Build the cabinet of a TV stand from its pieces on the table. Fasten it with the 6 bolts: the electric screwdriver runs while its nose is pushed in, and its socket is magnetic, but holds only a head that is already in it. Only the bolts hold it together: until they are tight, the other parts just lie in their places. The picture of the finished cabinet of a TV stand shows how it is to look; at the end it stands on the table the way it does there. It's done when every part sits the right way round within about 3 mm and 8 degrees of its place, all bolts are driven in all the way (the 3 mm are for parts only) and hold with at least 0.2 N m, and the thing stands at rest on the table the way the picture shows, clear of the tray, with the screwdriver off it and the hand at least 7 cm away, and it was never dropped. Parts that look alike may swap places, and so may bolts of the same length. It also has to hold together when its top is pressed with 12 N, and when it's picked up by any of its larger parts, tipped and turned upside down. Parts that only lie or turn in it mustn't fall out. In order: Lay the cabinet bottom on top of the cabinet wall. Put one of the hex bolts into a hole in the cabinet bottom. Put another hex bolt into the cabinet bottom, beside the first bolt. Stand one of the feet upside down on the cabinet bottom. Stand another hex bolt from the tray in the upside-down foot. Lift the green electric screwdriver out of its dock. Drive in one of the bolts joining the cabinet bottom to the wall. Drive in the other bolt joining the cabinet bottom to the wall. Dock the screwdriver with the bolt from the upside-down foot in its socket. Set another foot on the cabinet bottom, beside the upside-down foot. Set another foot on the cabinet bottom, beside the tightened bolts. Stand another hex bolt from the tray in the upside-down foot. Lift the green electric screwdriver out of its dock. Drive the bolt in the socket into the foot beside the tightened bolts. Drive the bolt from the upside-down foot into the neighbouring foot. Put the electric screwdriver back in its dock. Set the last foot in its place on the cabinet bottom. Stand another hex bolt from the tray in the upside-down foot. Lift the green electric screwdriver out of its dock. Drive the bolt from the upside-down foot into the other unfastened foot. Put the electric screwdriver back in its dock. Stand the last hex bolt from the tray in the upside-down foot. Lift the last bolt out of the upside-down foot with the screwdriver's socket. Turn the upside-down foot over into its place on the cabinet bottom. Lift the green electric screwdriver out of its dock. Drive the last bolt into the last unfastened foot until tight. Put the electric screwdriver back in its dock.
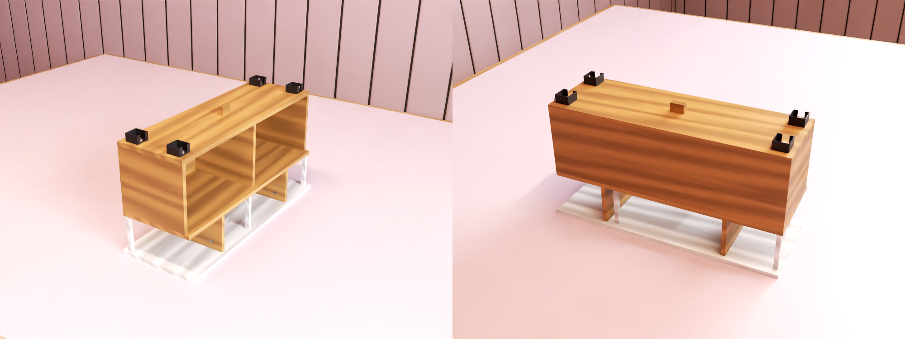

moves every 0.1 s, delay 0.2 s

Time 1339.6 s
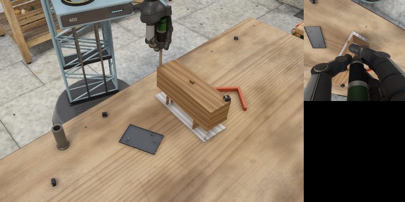C545 R508651479514599494546499589019t500483676i530495674m500526678r470500677e431504535

hold
hold
R500502501
hold
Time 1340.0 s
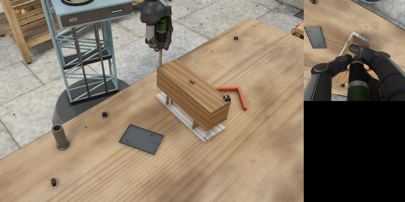C545 R508651479514599494546499589019t500483676i530495674m500526678r470500677e430504534

hold
hold
hold
hold
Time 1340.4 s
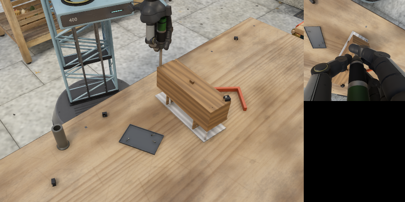C545 R508651480514599494546500589019t500483676i530495674m500526678r470500677e430504535

hold
hold
hold
hold
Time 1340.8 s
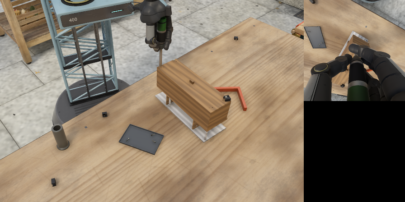C545 R508651480514599494546500589019t500483676i530495674m500526678r470500677e430504535

hold
Rr500497498
hold
hold
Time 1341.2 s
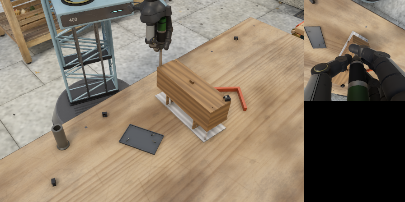C545 R508651480514599494546500589019t500483676i530495674m500526678r470500677e430504535

Rr500497499
hold
hold
hold
